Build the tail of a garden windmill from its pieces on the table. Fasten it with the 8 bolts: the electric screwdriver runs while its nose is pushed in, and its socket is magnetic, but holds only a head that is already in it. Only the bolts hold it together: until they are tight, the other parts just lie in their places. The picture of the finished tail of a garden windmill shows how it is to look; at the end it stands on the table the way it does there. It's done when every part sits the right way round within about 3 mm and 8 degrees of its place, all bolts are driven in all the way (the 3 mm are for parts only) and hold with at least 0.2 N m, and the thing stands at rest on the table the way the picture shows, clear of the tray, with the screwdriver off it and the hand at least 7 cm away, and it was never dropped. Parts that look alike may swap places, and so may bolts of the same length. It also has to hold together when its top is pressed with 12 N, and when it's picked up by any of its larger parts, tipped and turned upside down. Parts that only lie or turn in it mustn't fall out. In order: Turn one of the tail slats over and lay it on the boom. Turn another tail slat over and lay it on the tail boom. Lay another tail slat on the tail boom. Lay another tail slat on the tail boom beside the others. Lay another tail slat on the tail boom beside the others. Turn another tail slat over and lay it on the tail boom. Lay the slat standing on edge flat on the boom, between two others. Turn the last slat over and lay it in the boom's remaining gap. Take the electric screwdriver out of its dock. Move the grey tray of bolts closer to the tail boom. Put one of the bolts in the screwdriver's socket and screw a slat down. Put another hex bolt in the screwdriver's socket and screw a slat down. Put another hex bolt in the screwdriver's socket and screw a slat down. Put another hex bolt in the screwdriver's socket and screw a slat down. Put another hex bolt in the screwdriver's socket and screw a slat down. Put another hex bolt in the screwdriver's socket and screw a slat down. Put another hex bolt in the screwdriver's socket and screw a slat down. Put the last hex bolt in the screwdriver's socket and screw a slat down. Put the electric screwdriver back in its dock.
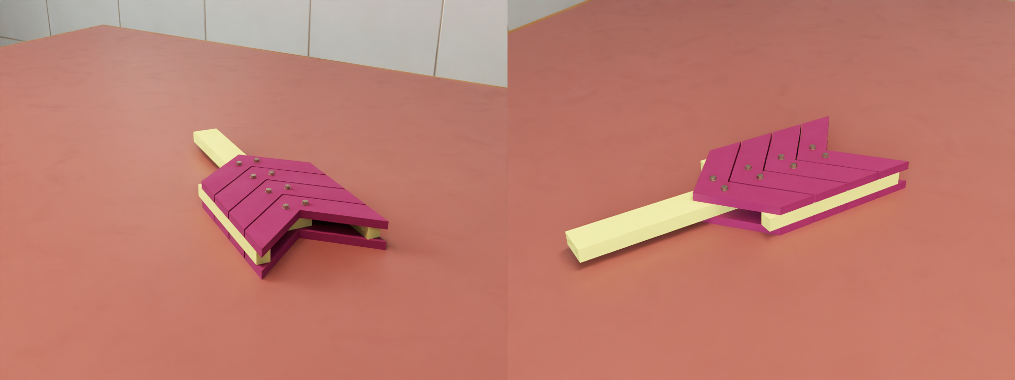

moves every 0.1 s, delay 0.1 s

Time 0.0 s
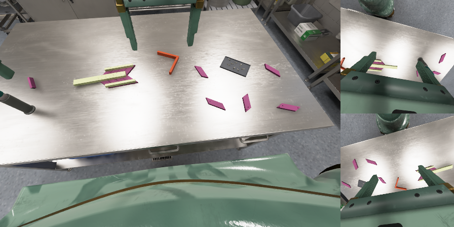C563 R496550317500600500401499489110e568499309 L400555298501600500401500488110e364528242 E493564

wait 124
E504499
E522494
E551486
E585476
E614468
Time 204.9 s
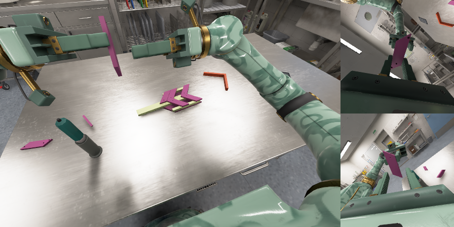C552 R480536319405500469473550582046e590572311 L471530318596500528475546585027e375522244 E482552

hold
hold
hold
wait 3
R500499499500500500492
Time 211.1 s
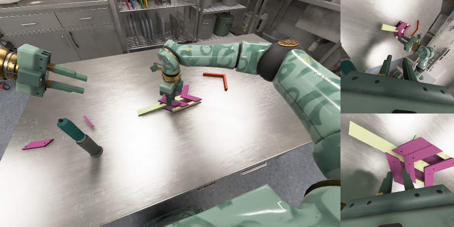C552 R501613354500600499541500591026e567545325 L436567329576561523553422533030e375526246 E482552

R502507504 L489525512527529524500e510497517
L488525512525530523500
L487525512523533523500
R500498500 L487524511522535523500
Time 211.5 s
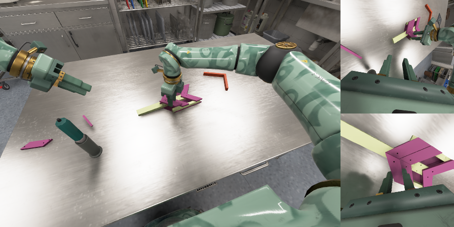C552 R502614355501600500541500591026e567547325 L431577333561577519578444473030e379525253 E482552

L488524511520536522500
L489524511517535520500
L490523510514535518500
L489523510513538518500
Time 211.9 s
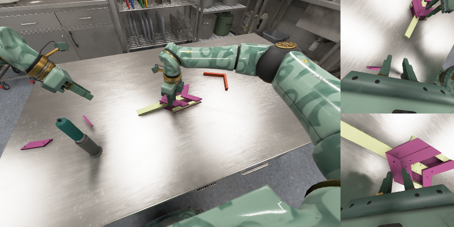C552 R502614355501600500541500591026e567546325 L426588339544589513560482422030e385526261 E482552

L488523511512540519500
L488523512510542519500e523502521
L488523512507542518500
L487523512505543517500
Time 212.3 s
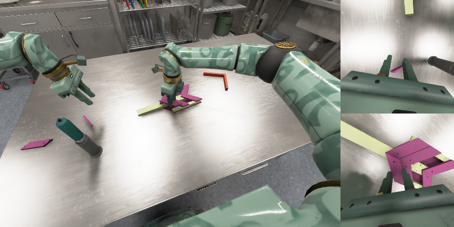C552 R502614355501600500541500591026e567547325 L421599344524597507503506400030e394528270 E482552

L487522511503541515500
L490518510501536513500
L492515508500529510500
L494510506500520507500
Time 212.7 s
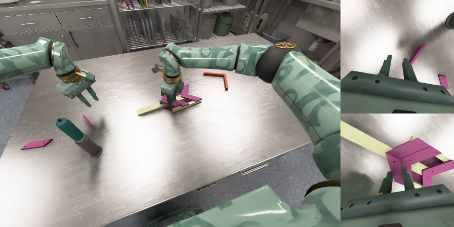C552 R502614355501600500541500591026e567547325 L416608349506600501446504416030e405533278 E482552

L497506504500513505500
hold
L499500500500501501500
L499499499500500500500
